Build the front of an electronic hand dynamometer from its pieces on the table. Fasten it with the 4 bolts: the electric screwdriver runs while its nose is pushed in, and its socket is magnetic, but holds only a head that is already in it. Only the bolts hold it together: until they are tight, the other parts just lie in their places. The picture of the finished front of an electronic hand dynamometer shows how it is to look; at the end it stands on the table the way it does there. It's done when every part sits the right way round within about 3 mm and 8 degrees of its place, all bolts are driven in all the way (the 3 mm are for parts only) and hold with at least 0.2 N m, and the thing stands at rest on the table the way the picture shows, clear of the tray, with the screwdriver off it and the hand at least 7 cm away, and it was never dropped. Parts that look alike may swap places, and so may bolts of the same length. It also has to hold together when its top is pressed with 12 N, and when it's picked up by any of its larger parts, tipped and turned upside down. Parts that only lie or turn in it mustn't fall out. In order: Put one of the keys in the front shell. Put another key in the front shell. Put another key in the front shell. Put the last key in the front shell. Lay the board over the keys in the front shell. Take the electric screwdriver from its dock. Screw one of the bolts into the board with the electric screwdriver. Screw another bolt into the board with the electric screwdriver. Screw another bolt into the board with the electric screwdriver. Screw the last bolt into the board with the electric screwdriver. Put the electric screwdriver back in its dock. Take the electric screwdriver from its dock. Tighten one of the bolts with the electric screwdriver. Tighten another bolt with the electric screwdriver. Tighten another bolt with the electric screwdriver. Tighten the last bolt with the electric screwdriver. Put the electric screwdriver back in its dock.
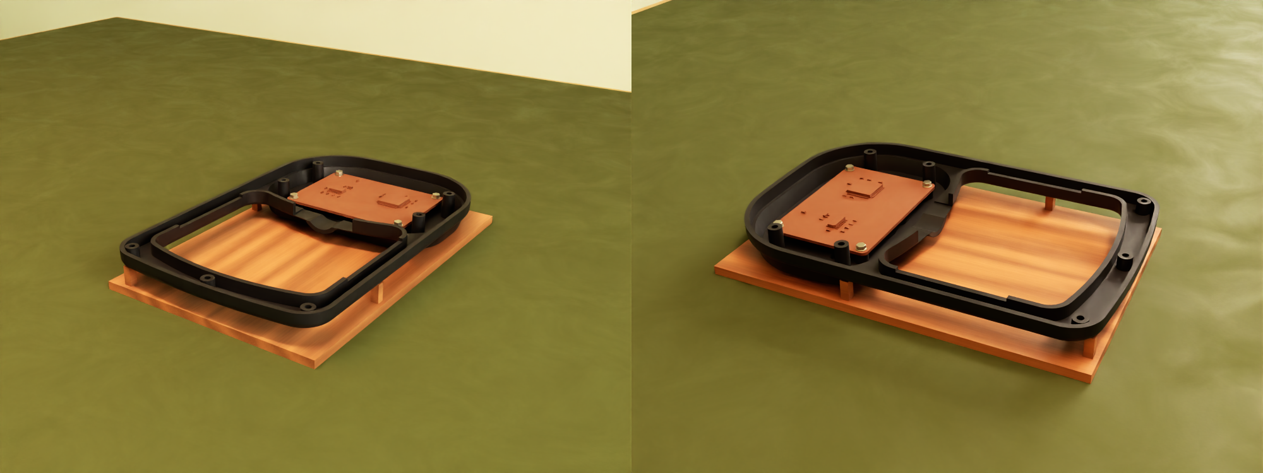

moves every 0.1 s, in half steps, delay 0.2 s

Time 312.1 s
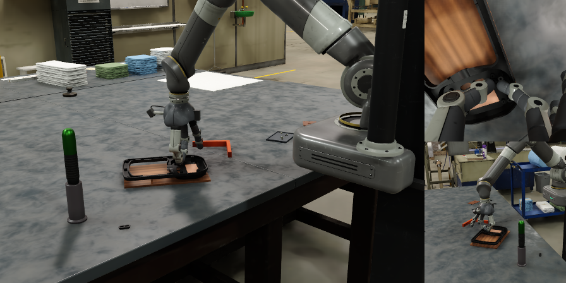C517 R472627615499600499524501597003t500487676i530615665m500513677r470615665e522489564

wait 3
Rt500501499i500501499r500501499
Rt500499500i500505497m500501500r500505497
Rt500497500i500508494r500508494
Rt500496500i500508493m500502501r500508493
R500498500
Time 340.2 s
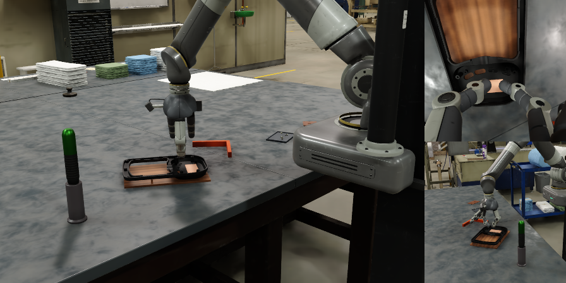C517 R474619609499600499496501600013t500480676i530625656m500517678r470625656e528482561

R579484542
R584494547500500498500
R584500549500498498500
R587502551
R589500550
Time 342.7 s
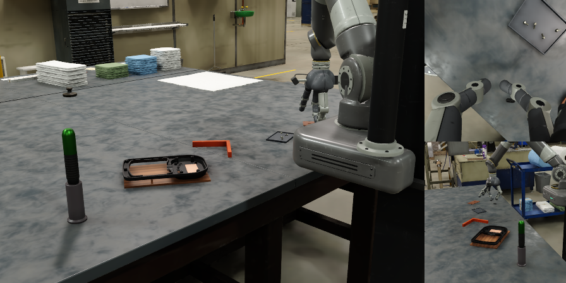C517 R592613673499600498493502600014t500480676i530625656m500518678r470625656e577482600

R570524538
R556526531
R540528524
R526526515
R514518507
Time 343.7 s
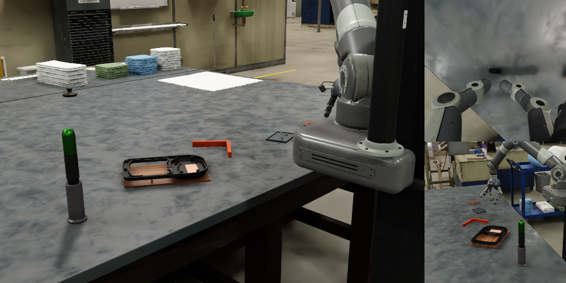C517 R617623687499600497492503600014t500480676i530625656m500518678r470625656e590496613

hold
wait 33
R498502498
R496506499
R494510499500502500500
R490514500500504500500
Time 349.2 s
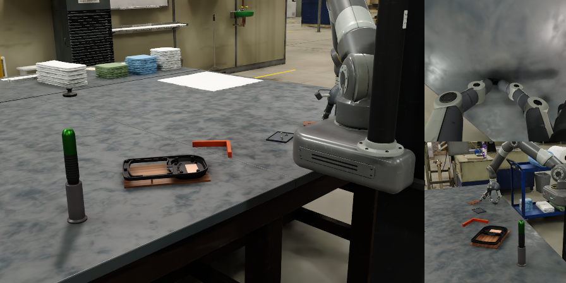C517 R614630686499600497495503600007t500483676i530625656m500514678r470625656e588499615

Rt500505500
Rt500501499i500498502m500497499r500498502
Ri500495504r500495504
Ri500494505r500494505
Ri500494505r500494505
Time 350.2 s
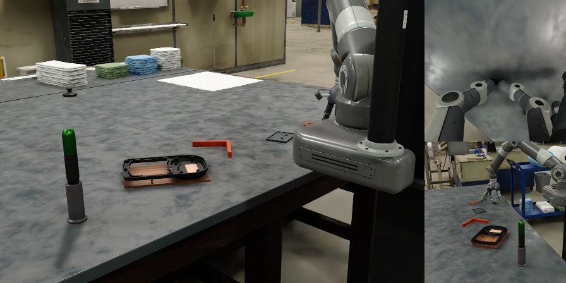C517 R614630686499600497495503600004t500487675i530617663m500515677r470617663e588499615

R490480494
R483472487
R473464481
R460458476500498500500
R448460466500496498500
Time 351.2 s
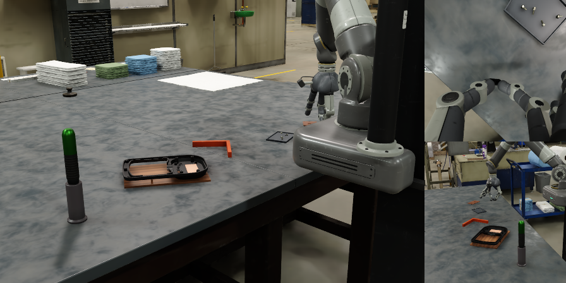C517 R594615674500600499491501600004t500487675i530616664m500515677r470616664e577484602

R417502446500496500500
R417500448500496500500
R417498448498494500500
R415500449498494500500
R413500447498496500500
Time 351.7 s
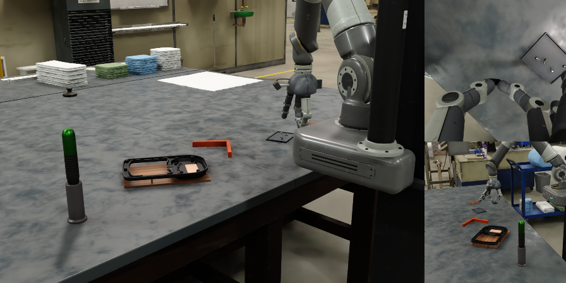C517 R571615660500600499486501599004t500487675i530616664m500515677r470616664e568477591

R411500448498496500500
R411500450500494502500
R415502449500494502500
R419500448500496500500
R419500446500496500500
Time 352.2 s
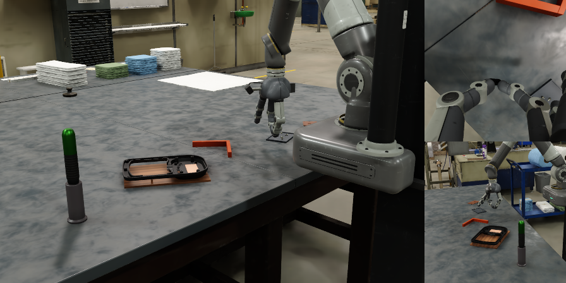C517 R544615644500600499481501598004t500487675i530616664m500515677r470616664e558473580

R417500446498494500500
R415500447498494500500
R415500449500494502500
R417500446
R417500446500496500500
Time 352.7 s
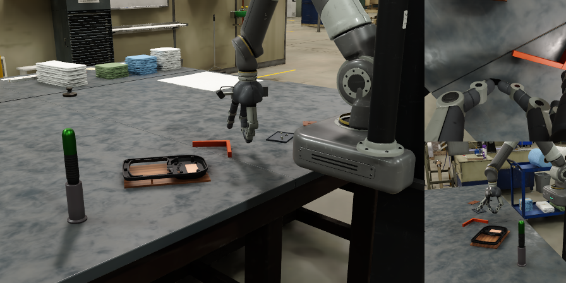C517 R523615631500600498477502597004t500487675i530616664m500514677r470616664e552472573

R417500448500494500500
R418500450500494500500
R419500448500494502500
R417502446
R417504446500496500500
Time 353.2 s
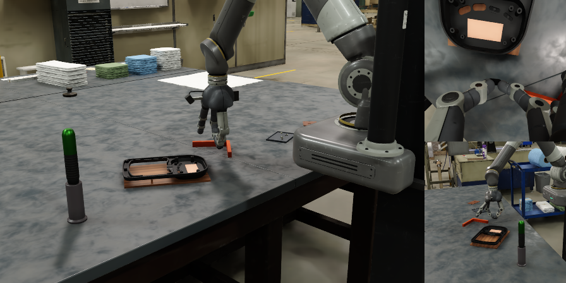C517 R499615616500600499472501596004t500487675i530616664m500514677r470616664e543473566

R421508450500494500500
R431512456
R445516463500496502500
R457516472
R469514482
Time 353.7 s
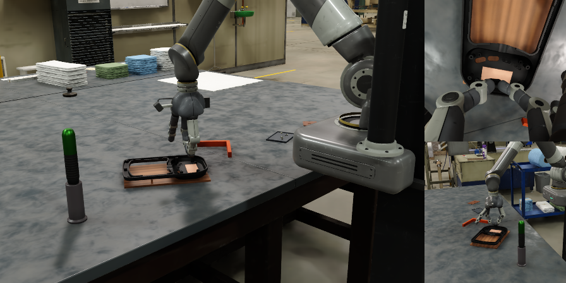C517 R478617602500600499468501595004t500487675i530616664m500514677r470616664e533477560

R482510492
R493508495
hold
hold
R500498502
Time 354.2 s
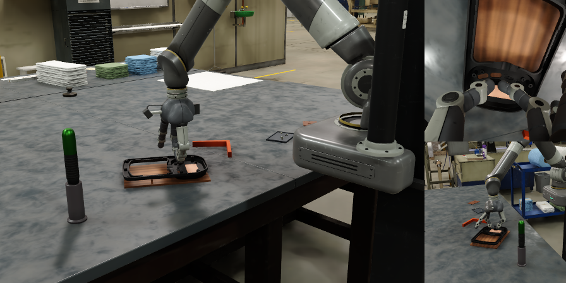C517 R472620599500600499467501594004t500487675i530616664m500514677r470616664e528481559

R500500502500498500500
hold
R500500500
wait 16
R500502500
R500506500
R500510500
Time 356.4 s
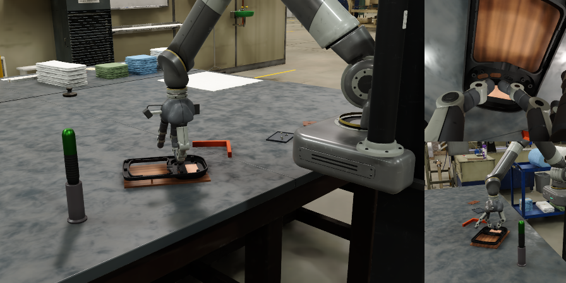C517 R472620599499600499466500594004t500487675i530616664m500514677r470616664e529481559

R500514502
R501514504500502500500
R500514502
R500512500
R500510500
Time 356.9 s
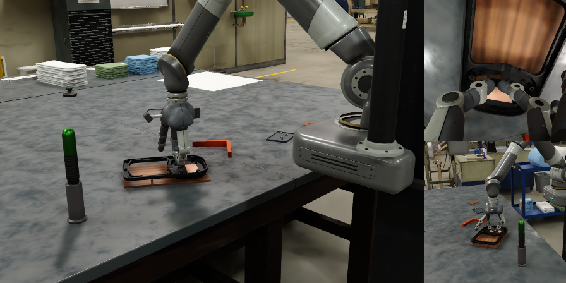C517 R472624599500600499467501594004t500487675i530616664m500514677r470616664e527482560

R500508500
R500506500
R500504500
hold
hold
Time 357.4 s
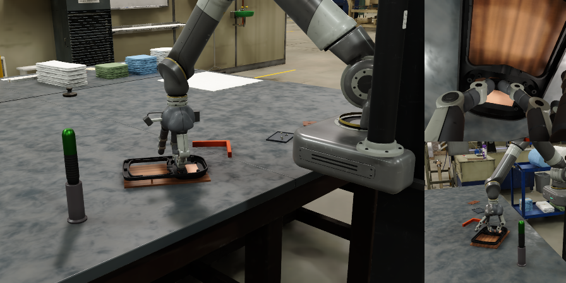C517 R472626599500600499467501595004t500487675i530616664m500514677r470616664e526484561

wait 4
R500502500
R498504500
R498506500
hold
R500502500
hold
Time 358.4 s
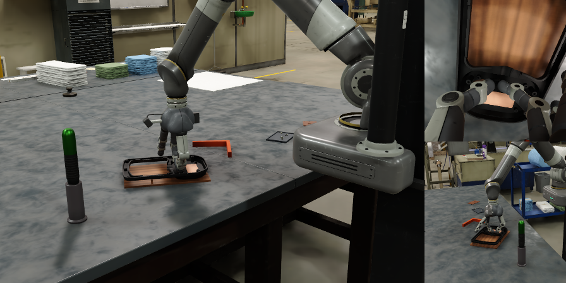C517 R472627599500600499467501594004t500487675i530616664m500514677r470616664e525484561

hold
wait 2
Ri500501499r500501499
Rt500498501i500505496m500500501r500505496
R500498500t500496501i500508493m500501501r500508493
R500494500i500508493r500508493
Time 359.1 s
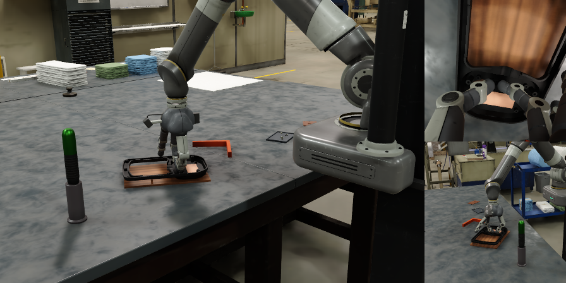C517 R472627599500600499467501594004t500487675i530616664m500514677r470616664e525485561

R502488500
R502484500
R500480500
R498478500
R498478500
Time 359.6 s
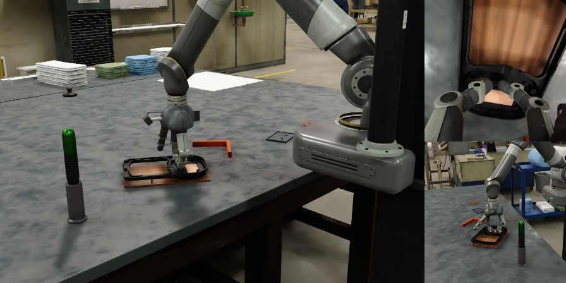C517 R472625599499600499467500594008t500483676i530624657m500515678r470624657e526483560

R500484500
R502492502
hold
R500498500
hold
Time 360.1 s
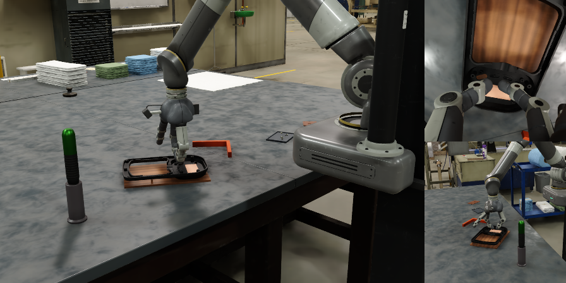C517 R472620599499600499467500594009t500483676i530624657m500515678r470624657e528481559

R500500500
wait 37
Rt500498500m500502500
R507496505t500497500m500503500
R519490512500502500500
R531484522500504500500
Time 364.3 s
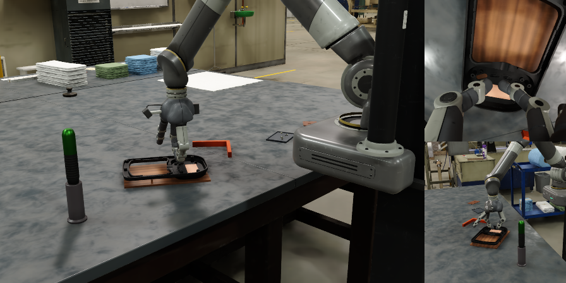C517 R472620599500600499467501594010t500482676i530624657m500516678r470624657e528481559

R541480530500506500500
R558480539500508500500
R569480546500508500500
R579486550498510498500
R579492554498510498500
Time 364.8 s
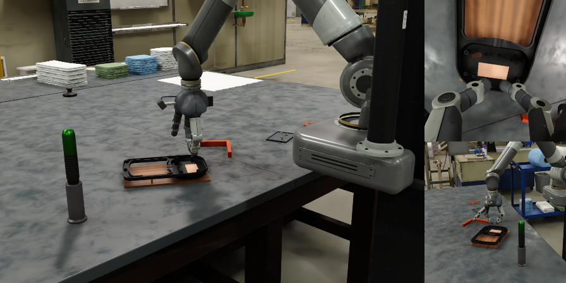C517 R484615608499600500472500596014t500480676i530624657m500518678r470624657e535477561

R580496556500510500500
R579500554500510500500
R582500556500510498500
R584500557500510498500
R586500555500510500500
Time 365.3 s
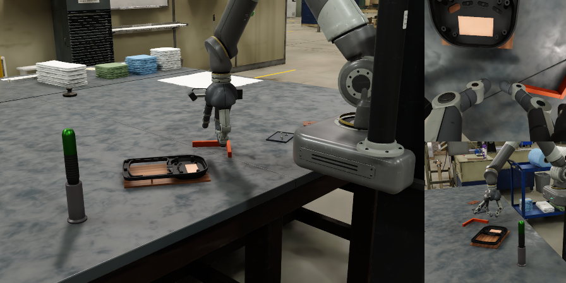C517 R508614624499600499483501598014t500480676i530624657m500518678r470624657e546473569

R585500551500510500500
R583502552500512498500
R581504554500512498500
R581504554500510500500
R583502554500510500500
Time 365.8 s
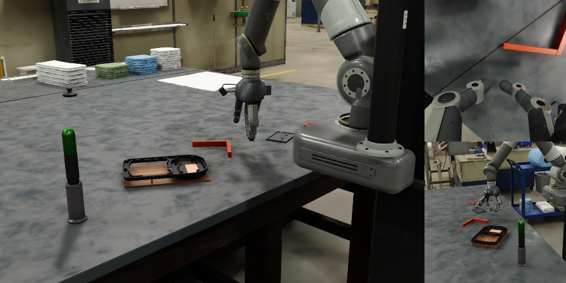C517 R530614638500600498492502600014t500480676i530624657m500518678r470624657e552472575

R581498552502510500500
R579498552502510500500
R581498552500510500500
R583498554500510498500e517514533
R581498554500510498500
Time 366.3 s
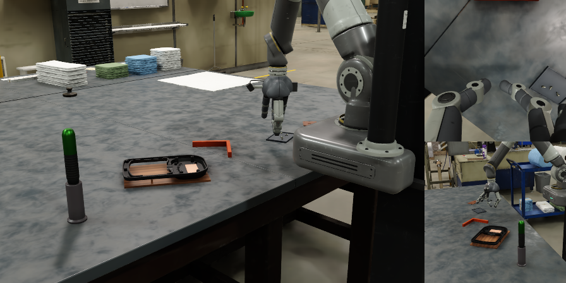C517 R553614652499600498502502600014t500480676i530624657m500518678r470624657e560474584

R581500554500512500500
R581500554500512500500
R581500554502510500500
R579500554502510500500
R581500554500510500500
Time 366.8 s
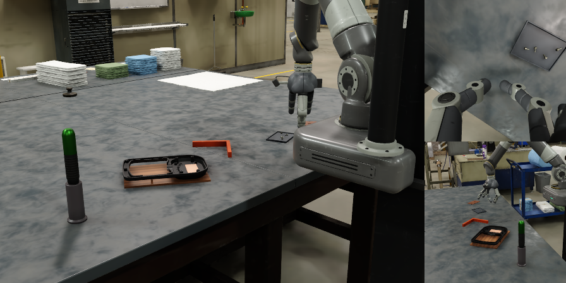C517 R576614667499600498512502599014t500480676i530624657m500518678r470624657e567479594

R584500555500510500500
R583498554502510500500
R583498552502510500500
R583500552502510500500
R581504554500510500500
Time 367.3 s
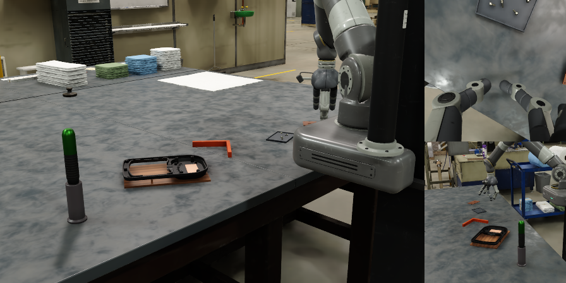C517 R599614682499600498522502598014t500480676i530624657m500518678r470624657e576487605

R579504554500510500500
R577508555502510500500
R577512553502510500500
R571518546502510500500
R560524540502508500500
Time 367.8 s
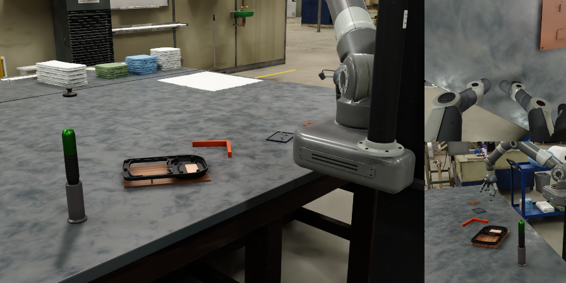C517 R621615697499600497531503595014t500480676i530624657m500518678r470624657e588500616

R545526529502506500500
R533526521502504500500
R521520514
R508514507
hold
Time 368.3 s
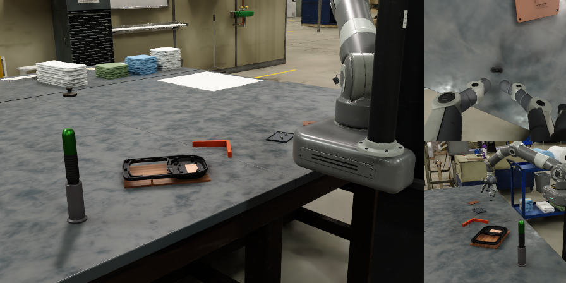C517 R635622706498600497537503593014t500480676i530624657m500518678r470624657e598515624

R500502500
R500500500
R500500500500502500500
hold
hold
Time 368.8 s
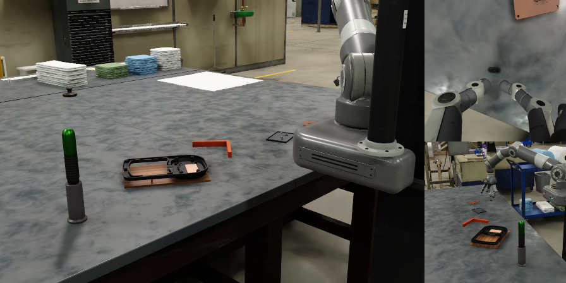C517 R635624706498600498537503593014t500480676i530624657m500518678r470624657e599517624

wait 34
R498502500
R494508499
R490514502
R489516505500502500500
R489516505
R490516502
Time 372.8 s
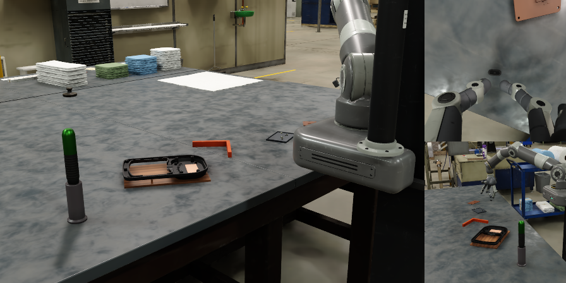C517 R634625707498600498538503593014t500480676i530624657m500518678r470624657e599518625

R494514501
R496512501
R498510500
R500506500
hold
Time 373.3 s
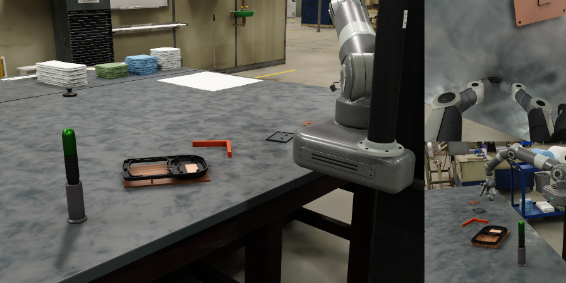C517 R632629707498600498538503592014t500480676i530624657m500518678r470624657e598521626

hold
hold
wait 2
Rt500505500m500496500
hold
Rt500505500m500496500
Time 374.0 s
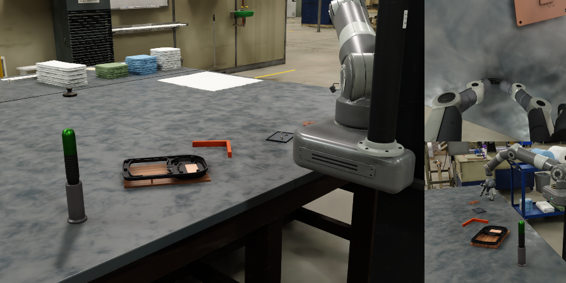C517 R632630707498600498538503592014t500480676i530624657m500518678r470624657e598521626

Rt500505500m500496500
Rt500505500m500496500
Rt500505500m500495500
Rt500500499m500495500
Rt500500499m500498500
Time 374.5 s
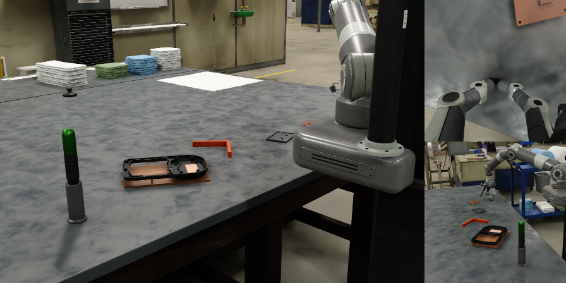C517 R632630707498600498538502592004t500486676i530624657m500513678r470624657e598521626

Rt500504498i500498502m500497498r500498502
Ri500497503r500497503
Ri500496504r500496504
Ri500495504m500497499r500495504
Ri500494505r500494505
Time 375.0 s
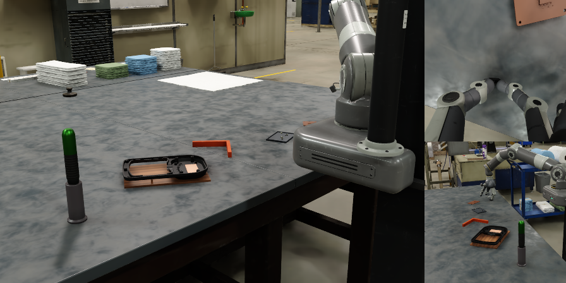C517 R632630707498600498538502592003t500486676i530623658m500513678r470623658e598521626

R500500500
R498496498
R496490499i500498501r500498501
R490482494500494500500i500499501r500499501
R483472487500486500500
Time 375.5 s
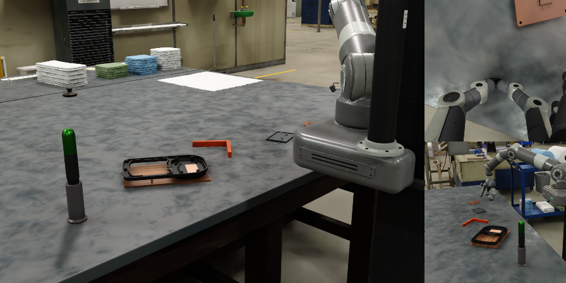C517 R632629707498600498538503592003t500487676i530617664m500513678r470617664e598520626

R471464482500478500500
R462458474500470500500
R452460466500464500500
R438462458500456500500
R430470450498448498500
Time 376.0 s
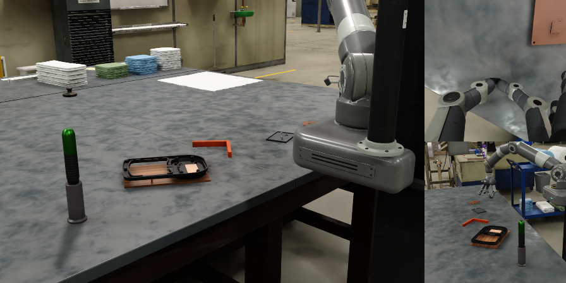C517 R625620702499600498519502598003t500487676i530616664m500514678r470616664e594510622

R426480444498444498500
R424490443498442500500
R419496440498442500500
R417500438498442500500
R419502440500440500500
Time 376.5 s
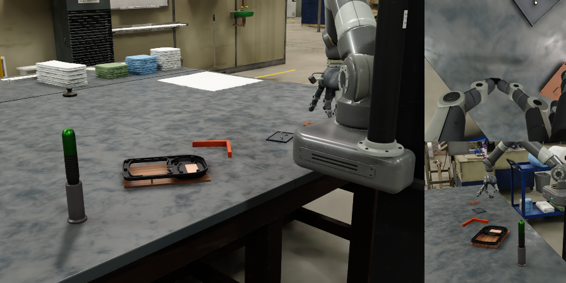C517 R604615688500600498467502594003t500487676i530616664m500514678r470616664e586492610

R422500443500440500500
R422498443498442500500
R420500442498442500500
R422504441498442500500
R424504443498442500500
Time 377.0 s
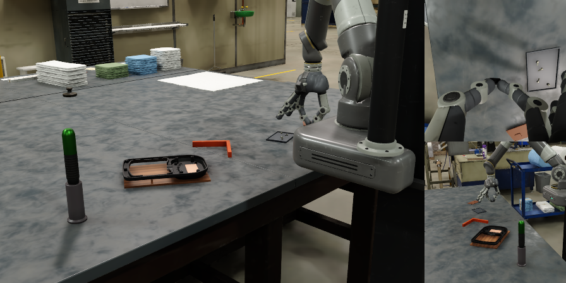C517 R582615671501600499421502561003t500487676i530616664m500514678r470616664e580481599

R422504443500442500500
R422502443500440500500
R421500439498442500500
R421498439498442500500
R423500439498442500500
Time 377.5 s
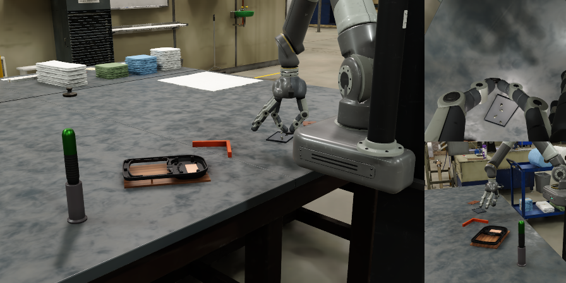C517 R560616655502600500400502507003t500487676i530616664m500514678r470616664e576475590

R424498441500442502500
R424498441500442502500
R425498438498440500500
R423500439498440500500
R424500441498442500500e476496483
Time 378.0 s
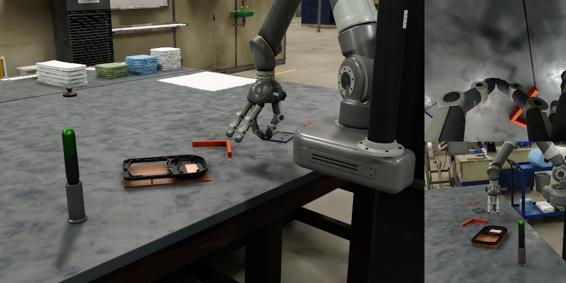C517 R538615638501600501413502452003t500487676i530616664m500514678r470616664e572471583

R424498443500442500500
R422498441500442502500
R422500443498442502500
R422500443498442500500
R424500443498442500500
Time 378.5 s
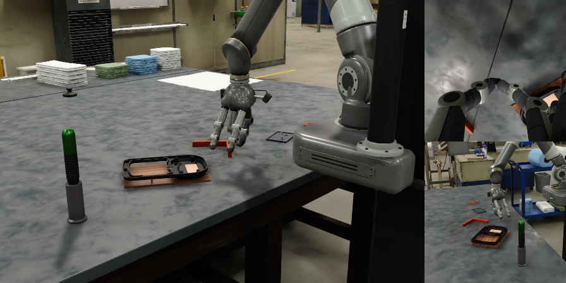C517 R516615622501600501453501412003t500487676i530616664m500514678r470616664e565470579

R426500440500442502500
R426498442500440502500
R426500444498440500500
R429506446498442500500
R432510449500446502500
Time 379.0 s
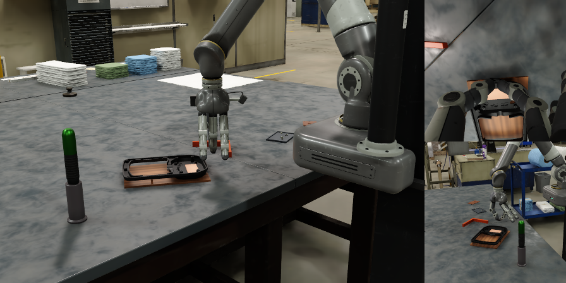C517 R495615606500600501510501401003t500487676i530616664m500514678r470616664e558472579

R439512454500454502500
R451512462500462500500
R463514473500472500500
R475514481498482502500
R485512489498490502500
